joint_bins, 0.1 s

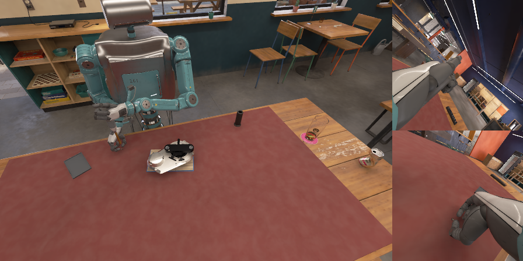R joints -18 13 -26 128 -34 -80 84, 323 -200 6, 19 16 -97, 64 -77 0, 5, tips 18 33 106, 18 61 108, 7 44 74. L joints 46 3 -62 101 6 -15 118, 419 -221 373, -21 -97 14, -97 18 -14, 0, tips 66 -94 80, 21 -41 75, 5 -42 75. Torso joints 311. Base. Camera 1105 17 850, -67 21 -71, 29 96 1

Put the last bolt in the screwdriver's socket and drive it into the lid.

129 127 128 126 128 129 129 12 128 128 128 128 128 128 128 128 128 128 128 128 128 128 128 128 0 128 128 128 128 128 128 128 128 128 128 128 128 128
